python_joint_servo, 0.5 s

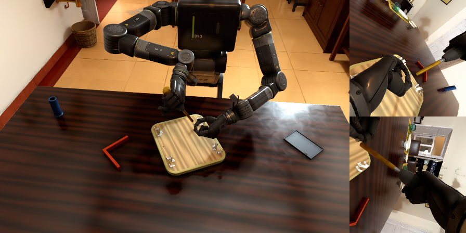R joints 94 32 -101 114 23 -93 36, 545 -157 262, 47 -69 -55, 85 53 5, 0, tips 16 52 119, 25 51 126, 5 39 119, -10 38 73, -22 36 70. L joints 31 24 -41 91 80 -36 45, 495 -36 136, -19 -95 -23, -97 14 21, 0, tips 18 -40 106, 19 -53 108, 6 -45 64, -10 -43 57, -22 -41 52. Torso joints 303. Base. Camera 1299 -29 943, -73 -8 -68, -10 99 -1
right.servo_j([1.645, 0.551, -1.762, 1.987, 0.405, -1.617, 0.626])
right.gripper.move(0.000)
right.move_thumb(0.016, 0.052, 0.119)
right.move_index(0.025, 0.051, 0.126)
right.move_middle(0.005, 0.039, 0.119)
right.move_ring(-0.010, 0.038, 0.073)
right.move_little(-0.022, 0.036, 0.070)
left.servo_j([0.539, 0.418, -0.715, 1.581, 1.401, -0.635, 0.788])
left.gripper.move(0.000)
left.move_thumb(0.018, -0.040, 0.106)
left.move_index(0.019, -0.053, 0.108)
left.move_middle(0.006, -0.045, 0.064)
left.move_ring(-0.010, -0.043, 0.057)
left.move_little(-0.022, -0.041, 0.052)
torso.move(0.303)
base.move(0.000, 0.000, 0.000)

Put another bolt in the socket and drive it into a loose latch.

right.servo_j([1.582, 0.424, -1.773, 2.058, 0.349, -1.817, 0.739])
right.move_thumb(0.027, 0.069, 0.109)
right.move_index(0.018, 0.030, 0.116)
right.move_middle(0.005, 0.038, 0.118)
right.move_ring(-0.010, 0.040, 0.066)
right.move_little(-0.021, 0.039, 0.060)
left.servo_j([0.384, 0.533, -0.664, 1.681, 1.506, -0.604, 0.655])
left.move_thumb(0.018, -0.042, 0.105)
left.move_index(0.020, -0.049, 0.105)
left.move_ring(-0.011, -0.042, 0.058)
left.move_little(-0.021, -0.041, 0.052)
